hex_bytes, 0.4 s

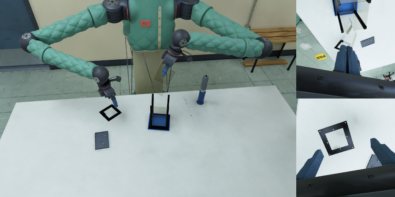R -225 980 937, 14 99 4, 62 -5 -79, 100. L 77 775 935, -35 93 -10, -38 -24 -90, 2. Base. Camera 1114, 0 72 70, 100 1 0

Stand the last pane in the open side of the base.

6AA6B89B48A06CB73F16C7DB86381A8BB9184CAFFC800800800
